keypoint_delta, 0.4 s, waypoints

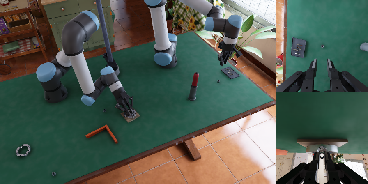R -87 1030 871, 48 61 -63, 80 0 60, 12. L 512 887 1143, 1 100 0, -81 1 -58, 26. Camera 1825, -3 71 71, 100 4 0

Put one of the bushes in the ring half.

R501501499504501504496501498
